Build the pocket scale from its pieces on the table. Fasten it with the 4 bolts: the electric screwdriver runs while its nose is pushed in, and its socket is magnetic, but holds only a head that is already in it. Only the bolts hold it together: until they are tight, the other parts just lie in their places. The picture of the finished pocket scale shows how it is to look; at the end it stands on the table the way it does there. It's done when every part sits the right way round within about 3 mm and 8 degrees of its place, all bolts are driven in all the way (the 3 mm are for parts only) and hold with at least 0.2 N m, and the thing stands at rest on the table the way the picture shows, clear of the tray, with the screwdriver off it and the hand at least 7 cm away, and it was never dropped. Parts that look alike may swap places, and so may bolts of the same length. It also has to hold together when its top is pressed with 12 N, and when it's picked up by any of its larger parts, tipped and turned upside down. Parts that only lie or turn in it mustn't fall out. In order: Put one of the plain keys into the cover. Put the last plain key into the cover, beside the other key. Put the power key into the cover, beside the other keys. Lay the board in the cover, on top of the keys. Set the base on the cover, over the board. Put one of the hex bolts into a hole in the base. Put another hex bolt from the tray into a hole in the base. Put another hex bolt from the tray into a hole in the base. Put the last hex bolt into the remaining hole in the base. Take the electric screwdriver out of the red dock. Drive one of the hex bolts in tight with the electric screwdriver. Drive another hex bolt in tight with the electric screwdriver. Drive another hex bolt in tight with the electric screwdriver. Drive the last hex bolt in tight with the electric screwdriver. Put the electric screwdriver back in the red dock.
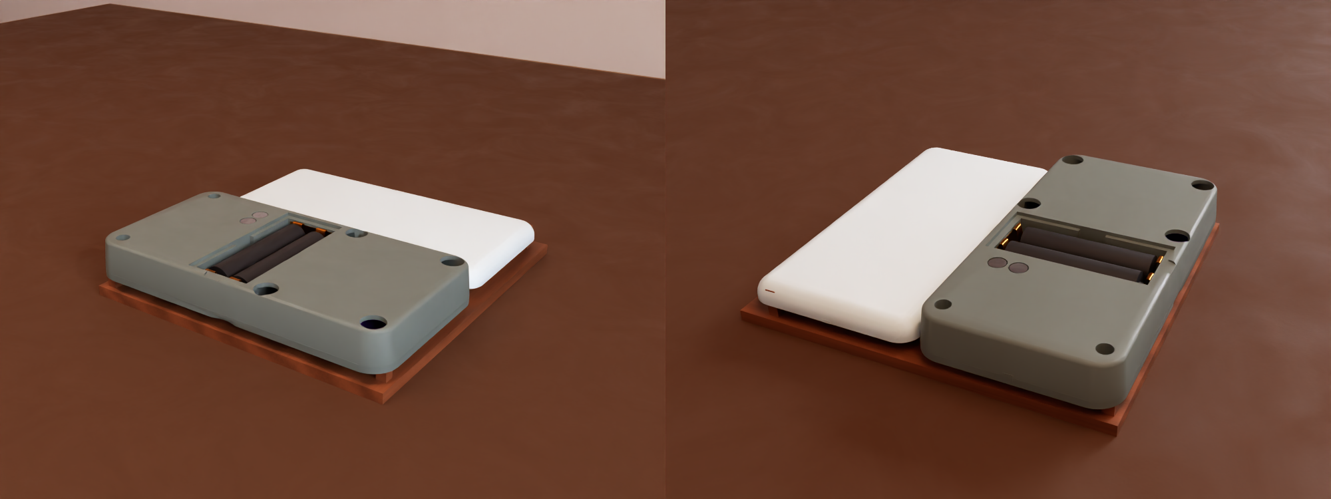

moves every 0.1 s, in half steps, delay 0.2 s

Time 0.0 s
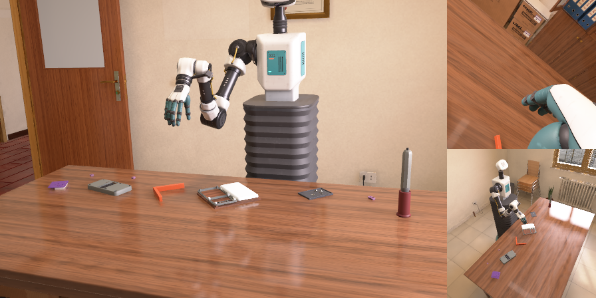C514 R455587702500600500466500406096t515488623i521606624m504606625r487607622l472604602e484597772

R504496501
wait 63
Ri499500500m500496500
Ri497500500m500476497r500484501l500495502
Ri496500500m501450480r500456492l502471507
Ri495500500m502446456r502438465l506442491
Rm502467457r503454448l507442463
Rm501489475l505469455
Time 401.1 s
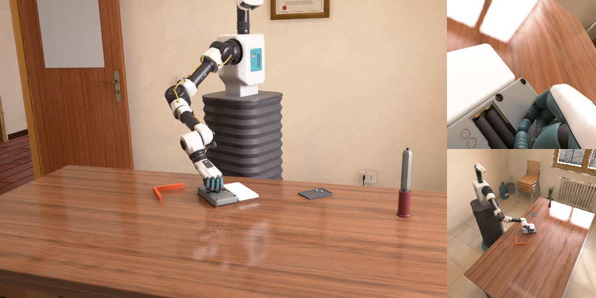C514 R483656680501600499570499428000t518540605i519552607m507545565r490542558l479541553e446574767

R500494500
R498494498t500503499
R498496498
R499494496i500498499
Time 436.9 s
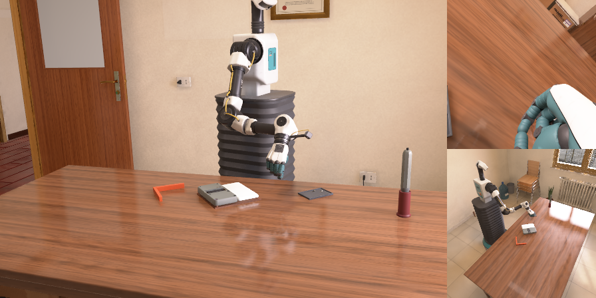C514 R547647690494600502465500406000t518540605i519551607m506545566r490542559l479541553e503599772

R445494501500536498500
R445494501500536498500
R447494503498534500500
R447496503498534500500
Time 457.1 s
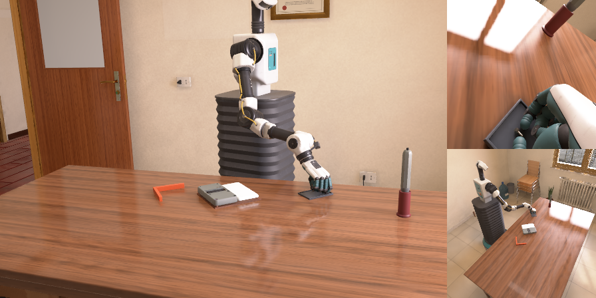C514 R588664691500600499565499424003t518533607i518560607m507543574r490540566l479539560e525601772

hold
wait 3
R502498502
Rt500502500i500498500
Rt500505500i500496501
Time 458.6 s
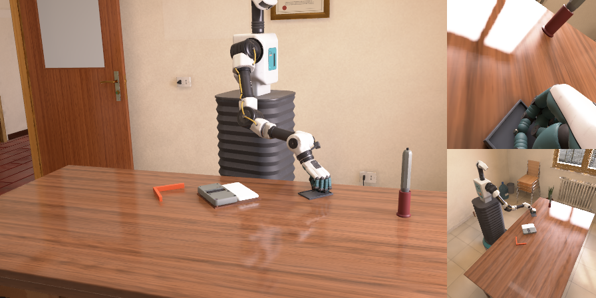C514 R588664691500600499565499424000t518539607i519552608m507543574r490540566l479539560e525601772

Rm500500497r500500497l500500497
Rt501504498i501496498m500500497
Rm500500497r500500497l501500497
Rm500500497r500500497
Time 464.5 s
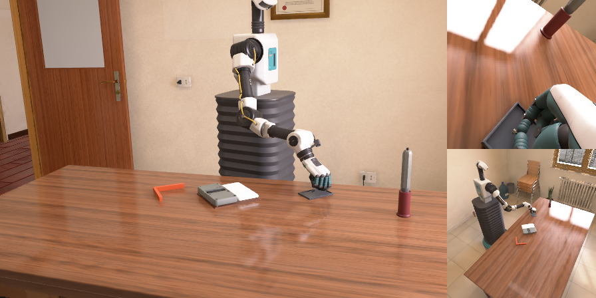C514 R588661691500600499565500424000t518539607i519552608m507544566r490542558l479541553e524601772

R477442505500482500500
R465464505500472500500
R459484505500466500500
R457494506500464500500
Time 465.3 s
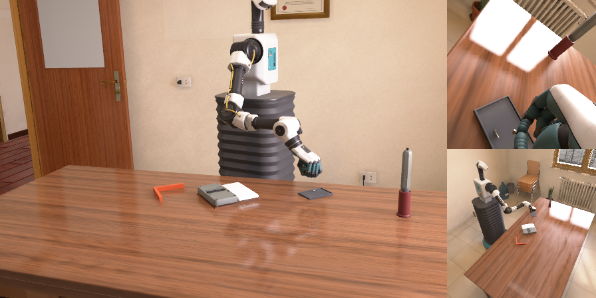C514 R577648692500600499586499448000t518539606i519552608m507544566r490542558l479541553e504594764

R459492507500464500500
R457492506502466500500
R457492506502466500500
R457494506500464500500
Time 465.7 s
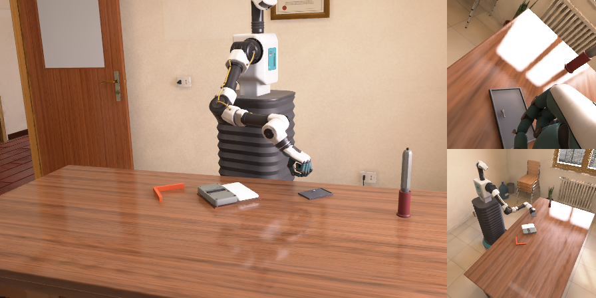C514 R567648693500600499596499473000t518539606i519552608m507544566r490542558l479541553e494585759

R459492507500464500500
R459494507502464500500
R459494507502464500500
R459494507500464500500
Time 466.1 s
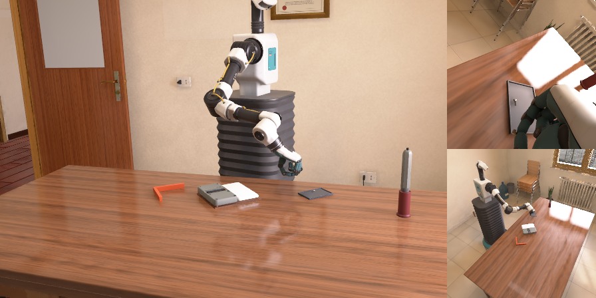C514 R558647694500600499600500498000t518539606i519552608m507544566r490542558l479541553e489578755

R458492509500464500500
R458492509500464500500
R458492509500464500500
R458494509502464500500
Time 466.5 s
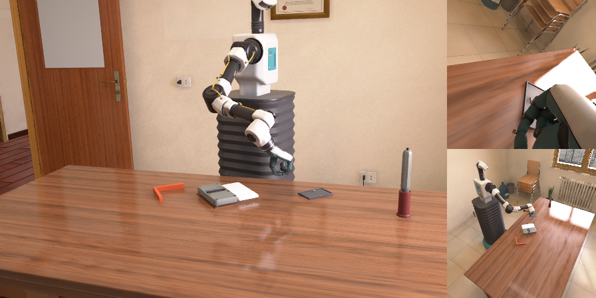C514 R549647695501600499597500524000t518539606i519552608m507544566r490542558l479541553e488573752

R457496508502464502500
R458496510500464502500
R460494511500466500500
R467494508500470500500
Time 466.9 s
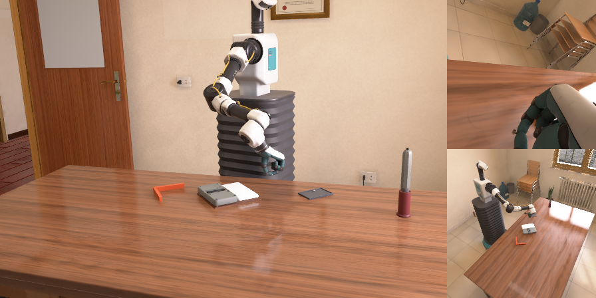C514 R541646696501600500589499546000t518539606i519552608m507544566r490542558l479541553e489572750

R473494506500476502500
R477494507500480502500
R481492506500484500500
hold
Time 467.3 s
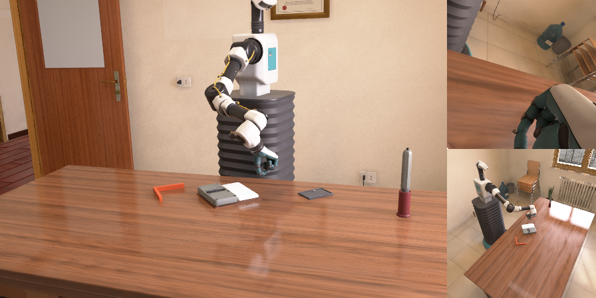C514 R533646697501600500574500567000t518539606i519552608m507544566r490542558l479541553e491571749

R497496504502498502500
hold
hold
hold
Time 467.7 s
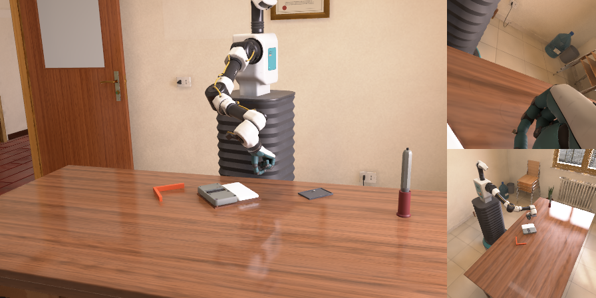C514 R530645698501600500569499572000t518539606i519552608m507544566r490542558l479541553e491571749

hold
B500498500
B500493500
B499484500
B499475499
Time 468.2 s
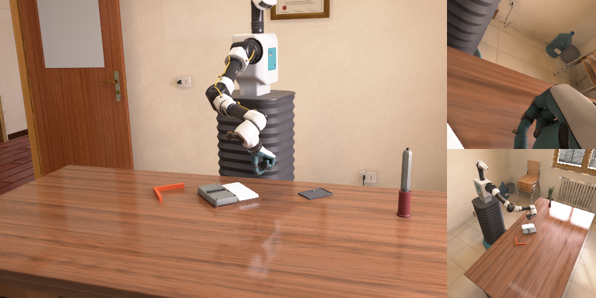C514 R530645698500600501569500572000t518539606i519552608m507544566r490542558l479541553e492571748

B499468499
B499463499
B499459499
B499459499
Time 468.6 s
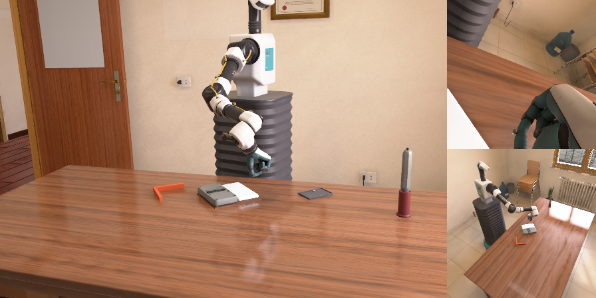C514 R524645690500600501569499572000t518539606i519552608m507544566r490542558l479541553e487572740

B499461499
B499464499
B499470499
B499476500
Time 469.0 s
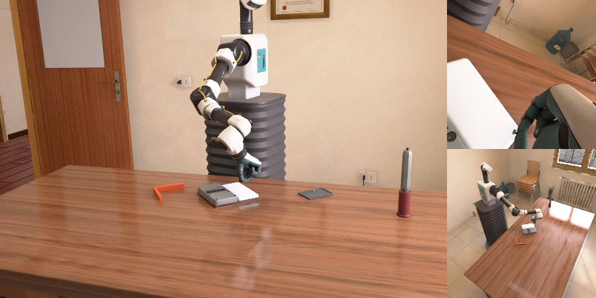C514 R514645675500600501569499572000t518539606i519552608m507544566r490542558l479541553e476571726

B499485500
B500494500
R503494506498500500500
R503494506
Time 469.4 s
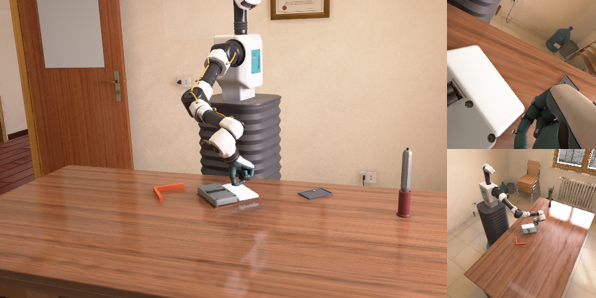C514 R507645666500600501570499572000t518539606i519552608m507544566r490542558l479541553e469571718

hold
hold
hold
hold
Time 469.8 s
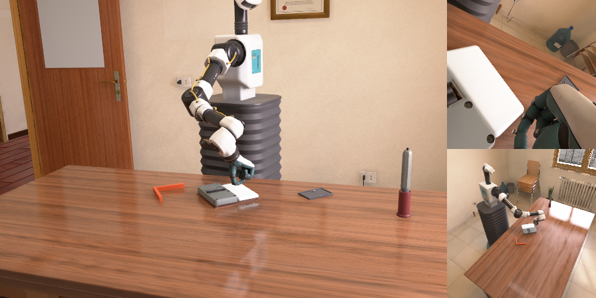C514 R508645667500600500569500572000t518539606i519552608m507544566r490542558l479541553e469571718

hold
hold
hold
hold
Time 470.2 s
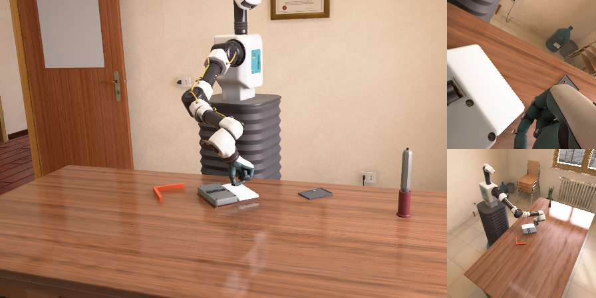C514 R507645666500600500570500572000t518539606i519552608m507544566r490542558l479541553e469571718

hold
hold
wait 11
R497500506
R488512515
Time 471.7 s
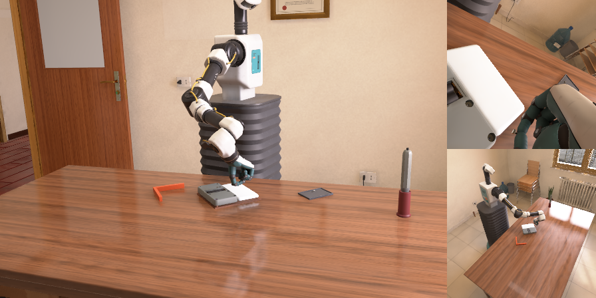C514 R507645667500600500570500572000t518539606i519552608m507544566r490542558l479541553e469571718

R477524521
R475528521
R480524515
R488520513500498500500
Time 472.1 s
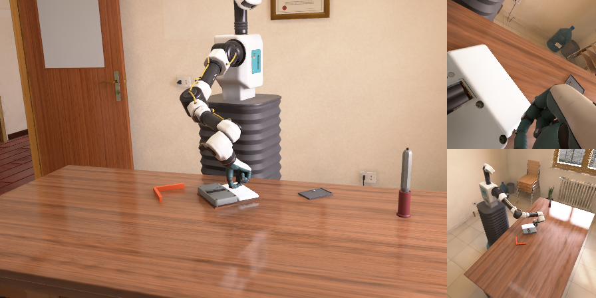C514 R504649669500600500569500572000t518539606i519552608m507544566r490542558l479541553e467571719

R497516508
R501514506
R501510504
R499504504
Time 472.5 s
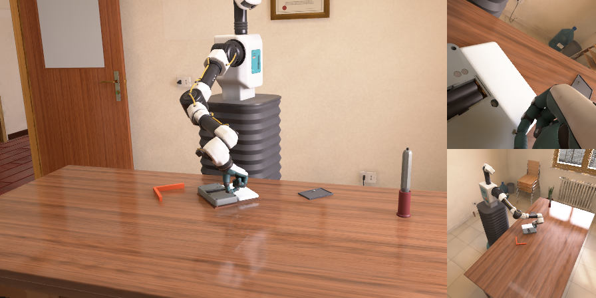C514 R502654671501600500569500572000t518539606i519552608m507544566r490542558l479541553e467573720

hold
hold
hold
hold
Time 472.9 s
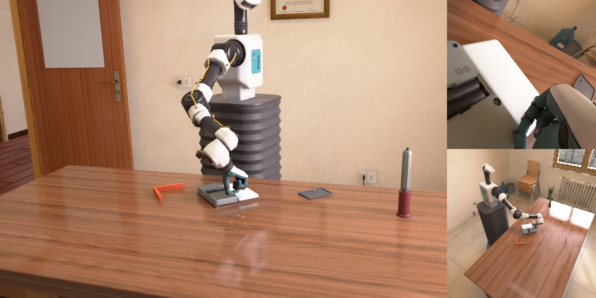C514 R502656671500600500569500572000t518539607i519552608m507544566r490542558l479541553e468575721

hold
R502496502t500502499
R502498500i501497498m500500501r500500501l500500501
R504500501i500498498
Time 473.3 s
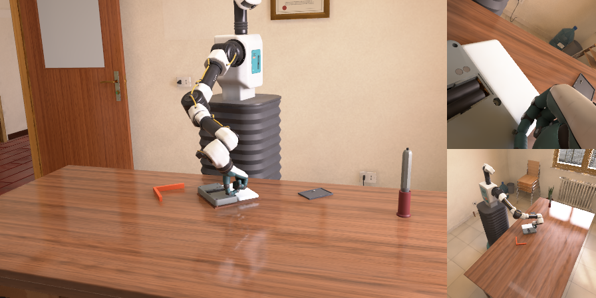C514 R502656671500600500569500572000t518539607i519551607m507544566r490542558l479541553e468575721

R504500503i500498499m500500502
R501502504r500500501l501499501
R501502504m500500502
R501496504t500502499r500500502l500499501
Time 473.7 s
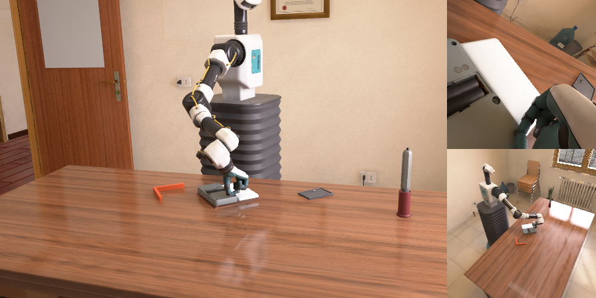C514 R502656670500600500569500573000t518539607i519551607m507544567r490542559l478541554e469575720

Rl500500501
hold
hold
hold
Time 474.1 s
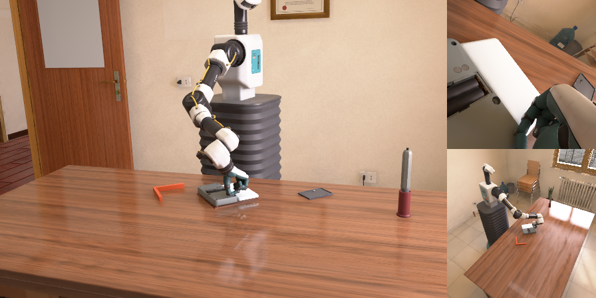C514 R502656671500600500569500573000t517538607i519551607m507544568r490542561l479540555e469575720

hold
Rr500499500
R499496504m500500501
Ri500499499
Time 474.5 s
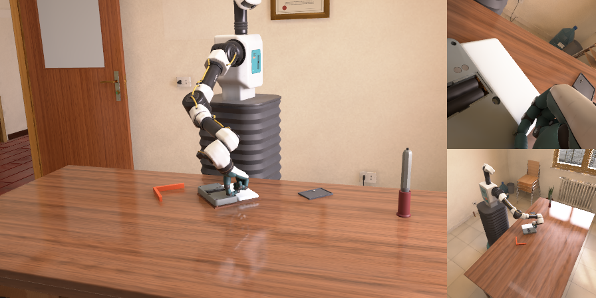C514 R502656671500600500569500572000t517538607i519551607m507544568r490542561l479540555e469575720

Rt500501500i500499500r500501500
Rt500499500i500501500m500500499
Rt500497500i500503500
R502496502t500494500i499505500
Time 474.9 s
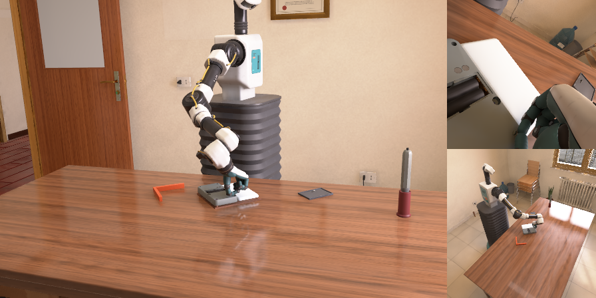C514 R502656671500600500569500572000t517539607i519551607m507544569r490541561l479540555e469575720

Ri499508501m500500502r500500502l500500502
Ri499507501r500499503l500499502
Rr500499503l500499503
Rm499500502r500499502l500500502
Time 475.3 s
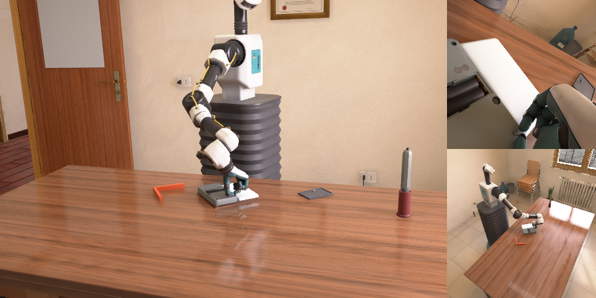C514 R502656671500600500569500572003t517533607i518558608m507544569r490542563l479540556e469575720

Rm499499504l500500502
Rm500500502r500500501
Rm500500502
hold
hold
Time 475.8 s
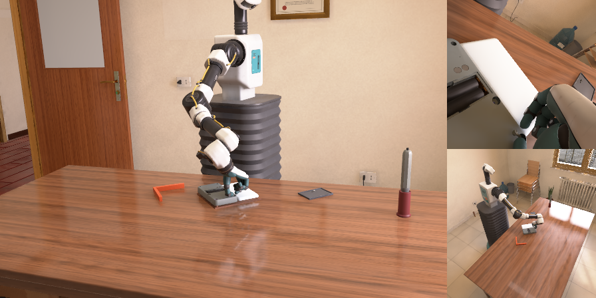C514 R502656671500600500569500572005t517533607i518561608m506543573r490540565l479539559e469575720

hold
R499494504
R493494509
R486494516
R483494518
R484496516
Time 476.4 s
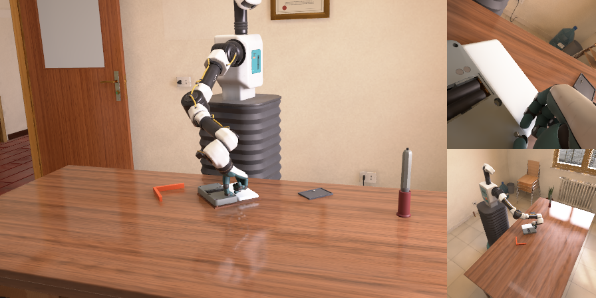C514 R501656671500600500569500572005t517532607i518561608m506544574r490541566l479539559e468575721

R488496511500502500500
hold
hold
Rt500505500i500495500
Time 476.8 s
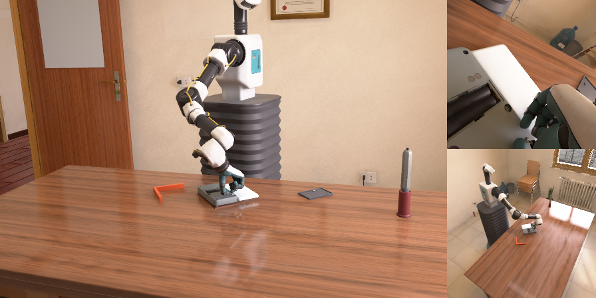C514 R498656674500600500569500572005t517532607i518561608m506544574r490541566l479539559e463572721

hold
Ri501494500
Ri501494500
Ri501494499
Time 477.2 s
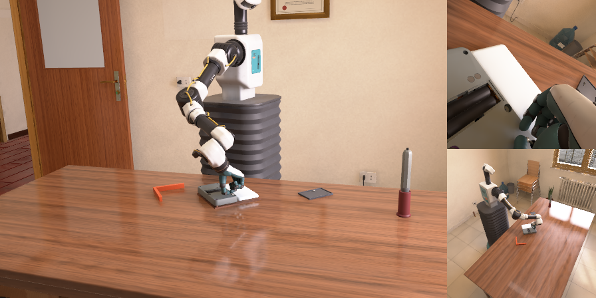C514 R498656674500600500569500572000t517536607i518558608m506544574r490541566l479539559e462572721

Rt500502499
Rt501504500
R502496502
R504496501t500504500
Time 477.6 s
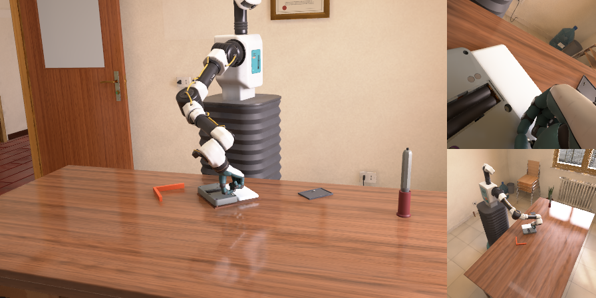C514 R498656674500600500569500572000t517538606i519551608m506544574r490541566l479539559e462572721

R506496499t500502498i500497498
R506496499t501504497i501495497m500500498r500500498l500500498
R504496499t501506496i501493496m500500497r500500497l501500497
R504496499m500500497
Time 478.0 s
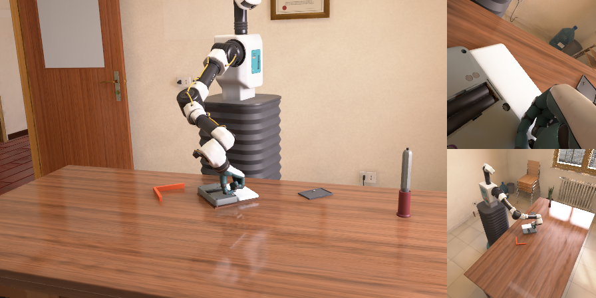C514 R499656673500600500569500572000t517540607i519552608m506544574r490541566l479539559e463572721

R504496499m500500497r500500497l501501497
R504496501m500500497r500500497
R504496501m500500497l500500498
R506496499m500500497r500500497l500500498
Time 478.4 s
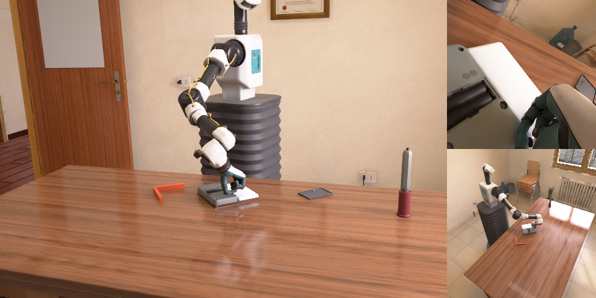C514 R500656672500600500569500572000t517540606i519551607m506544570r490541562l479540556e465573721

R506496499m500500497l500500498
R506494499
R509480495t501503498i501498498m500500501r499500500l501500500
R515464490t501498499i500504499m500499503r499500503l500500503
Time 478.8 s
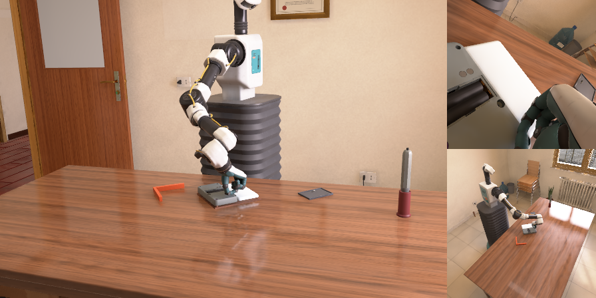C514 R501656672500600500569500572000t517540606i519551607m506544566r491541559l479540553e466574721

R520458485t500493501i499509501m500500507r500500504l500499503
R523462481i499509501m500500506
R521466481t500495501i499506501m500501505r500500502l500500502
R520468485r500500502l500500502
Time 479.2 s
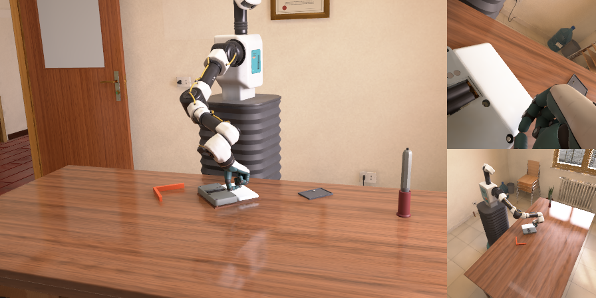C514 R504650669500600500569500572000t518536606i519557608m506543571r490540562l479539556e467572719

R513478492m500500501r500500502
Rr500500502l500500502
Rr500500502
Rl500500502
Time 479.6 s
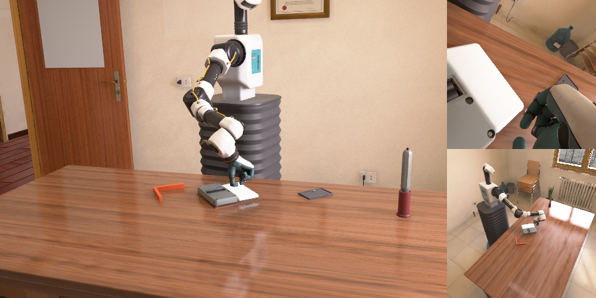C514 R507645665500600500569500572004t518533607i518561608m506544574r490540564l479539558e470572717

hold
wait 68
B506500501
B517499501
B527499502
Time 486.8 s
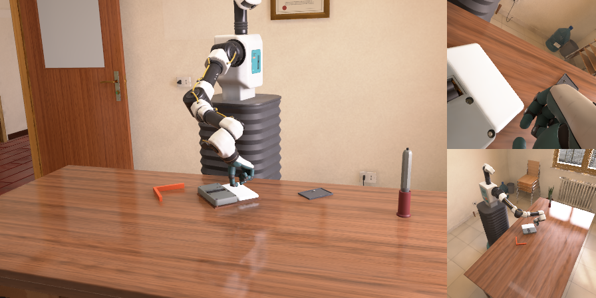C514 R507645665500600500569500572004t518533607i518561608m506544574r490540566l479539560e470572717

B529499502
B524500502
B512500501
hold
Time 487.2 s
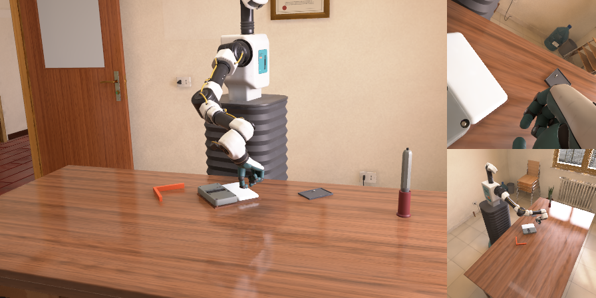C514 R518645658500600500569500572004t518533607i518561608m506544574r490540566l479539560e479572711

hold
hold
hold
hold
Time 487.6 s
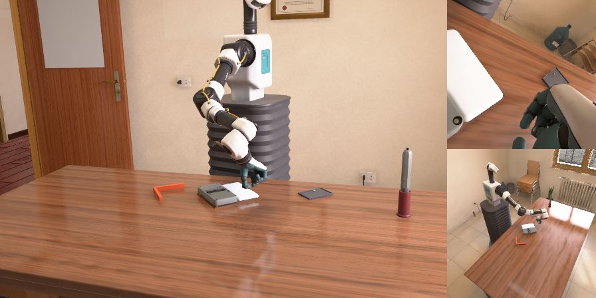C514 R517645658500600500569500572004t518533607i518561608m506544574r490540566l479539560e480571710

hold
hold
hold
hold
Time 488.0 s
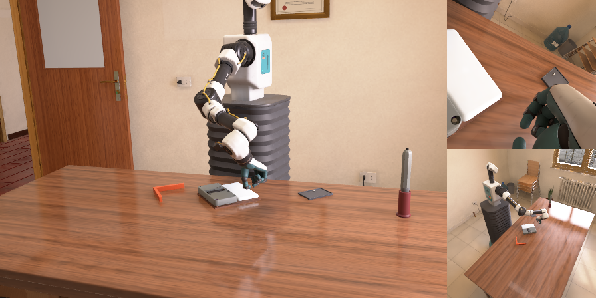C514 R519645658500600500569500572004t518533607i518561608m506544574r490540566l479539560e481572710

hold
hold
hold
R515496510500502500500t500505500i501495500
R537498521500506500500
